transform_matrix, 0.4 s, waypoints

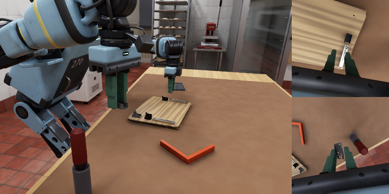R 505 -574 249, -1 -1 -100, -36 -93 2, 21. L 564 42 84, 0 0 -100, 16 99 0, 23. Base. Camera 663 -1001 426, -20 92 -35, 98 22 2
right matrix: 0.932 -0.362 -0.013 0.505 -0.363 -0.932 -0.011 -0.574 -0.008 0.015 -1.000 0.249; gripper: 0.021
left matrix: -0.986 0.164 0.001 0.564 0.164 0.986 -0.004 0.042 -0.001 -0.004 -1.000 0.084; gripper: 0.023
base: 0.000 0.000 0.000

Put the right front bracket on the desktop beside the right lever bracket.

right matrix: 0.932 -0.362 -0.009 0.505 -0.362 -0.932 -0.012 -0.574 -0.004 0.015 -1.000 0.249; gripper: 0.018
left matrix: -0.987 0.162 0.003 0.563 0.162 0.987 -0.006 0.042 -0.004 -0.005 -1.000 0.084
base: 0.000 0.047 0.002
